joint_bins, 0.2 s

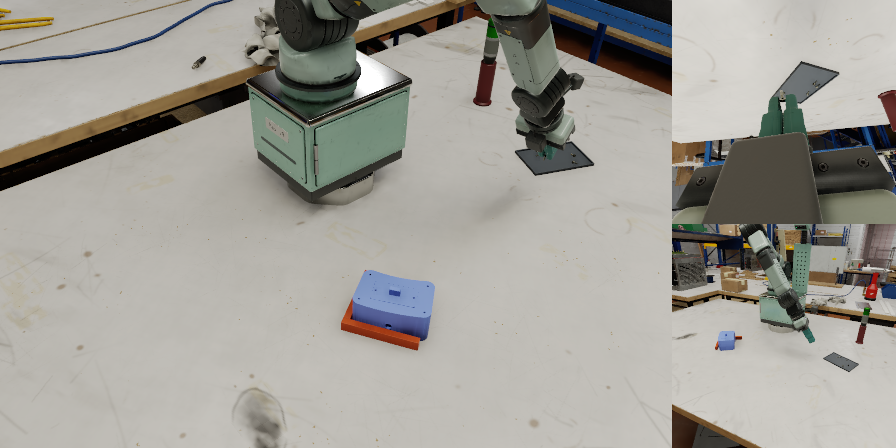R joints 1 54 39 120 17 6 83, 321 298 119, -11 54 -83, -98 -21 0, 6. Camera 874 -688 816, -59 48 -65, 63 78 0

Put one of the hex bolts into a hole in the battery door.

179 149 156 147 122 113 112 10
